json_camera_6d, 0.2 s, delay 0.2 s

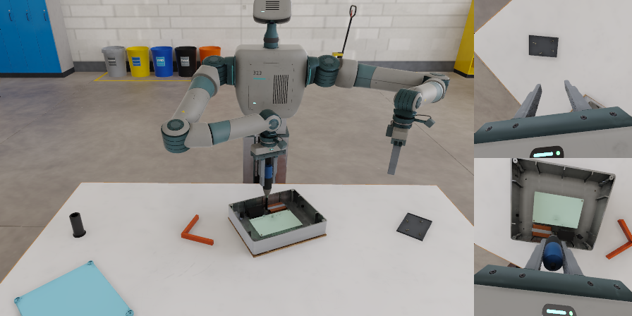R 121 93 1418, 1 89 46, -92 18 -34, 37. L 578 33 1320, 0 89 46, -43 41 -80, 60. Base. Camera 896, -1 -89 -46
{"right": {"position": [0.121, 0.093, 1.418], "rotation": [0.384, 0.420, -0.822, -0.923, 0.184, -0.337], "gripper": 0.037}, "left": {"position": [0.578, 0.033, 1.320], "rotation": [0.901, 0.197, -0.388, -0.435, 0.415, -0.799], "gripper": 0.060}, "base": [0.000, 0.000, 0.000]}

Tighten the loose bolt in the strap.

{"right": {"position": [0.120, 0.095, 1.419], "rotation": [0.384, 0.420, -0.822, -0.923, 0.184, -0.336], "gripper": 0.000}, "left": {"position": [0.579, 0.033, 1.320], "rotation": [0.901, 0.197, -0.388, -0.435, 0.415, -0.799], "gripper": 0.060}, "base": [0.000, 0.000, 0.000]}
